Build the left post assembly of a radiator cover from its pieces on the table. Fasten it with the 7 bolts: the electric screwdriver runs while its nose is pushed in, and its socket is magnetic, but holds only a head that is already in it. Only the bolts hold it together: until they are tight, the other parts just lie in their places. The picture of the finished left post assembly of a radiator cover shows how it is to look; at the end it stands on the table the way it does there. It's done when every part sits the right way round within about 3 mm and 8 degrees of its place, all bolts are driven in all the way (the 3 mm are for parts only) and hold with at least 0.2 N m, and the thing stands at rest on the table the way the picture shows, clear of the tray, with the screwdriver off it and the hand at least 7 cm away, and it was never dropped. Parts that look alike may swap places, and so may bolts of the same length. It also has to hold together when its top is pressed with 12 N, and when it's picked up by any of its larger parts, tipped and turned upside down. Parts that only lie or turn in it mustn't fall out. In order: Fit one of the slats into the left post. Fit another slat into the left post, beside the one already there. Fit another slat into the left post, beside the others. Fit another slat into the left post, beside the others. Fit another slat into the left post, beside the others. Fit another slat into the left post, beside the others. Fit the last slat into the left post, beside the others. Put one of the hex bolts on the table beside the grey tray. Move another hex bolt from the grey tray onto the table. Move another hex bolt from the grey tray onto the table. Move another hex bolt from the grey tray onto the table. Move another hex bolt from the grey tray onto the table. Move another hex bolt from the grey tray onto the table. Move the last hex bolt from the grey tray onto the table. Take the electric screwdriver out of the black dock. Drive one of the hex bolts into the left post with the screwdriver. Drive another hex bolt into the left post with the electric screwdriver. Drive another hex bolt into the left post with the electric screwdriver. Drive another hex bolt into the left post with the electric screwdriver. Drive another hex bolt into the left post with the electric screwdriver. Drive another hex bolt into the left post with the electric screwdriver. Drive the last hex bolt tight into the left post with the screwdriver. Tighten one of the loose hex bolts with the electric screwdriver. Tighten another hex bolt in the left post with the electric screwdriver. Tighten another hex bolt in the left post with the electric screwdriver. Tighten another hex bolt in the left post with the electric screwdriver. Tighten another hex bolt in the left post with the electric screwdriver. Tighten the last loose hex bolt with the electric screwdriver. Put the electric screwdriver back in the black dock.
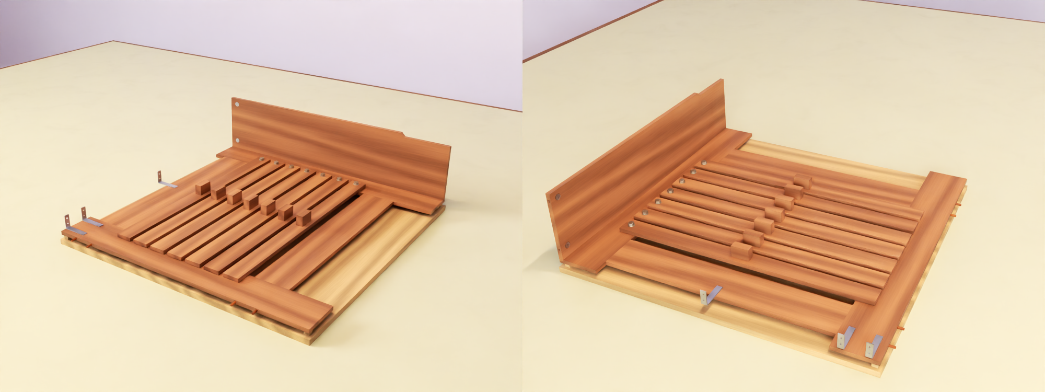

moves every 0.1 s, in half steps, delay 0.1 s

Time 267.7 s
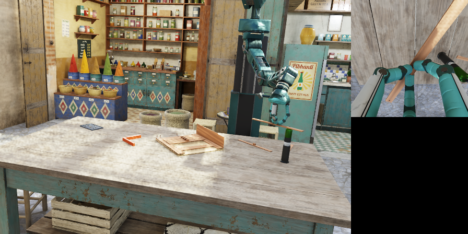C513 R627583606500600501571499571008t500497650i515509651m486508652e633538682

Ri486494493m514494493
Ri486494493m514494493
Ri486495493m514494493
R500498500i486495493m514494493
Ri486495493m514494493
Ri486495493m514494493
Ri486495493m514494492
Ri486495493m514494492
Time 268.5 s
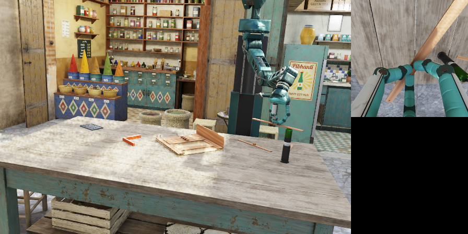C513 R627583605500600501571499571008t500497650i515509651m486508652e633538682

Ri486495493m514494492
Ri486495493m514495493
Ri485495493m514495493
Ri485495493m514495493
Ri485495493m514495493
Ri485495493m514495493
R500498500i485495493m514495493
R499488501501504499500i485495493m514495493
R494480506501510499500i485495493m514495493
R486488511503520497500i485495493m514495493
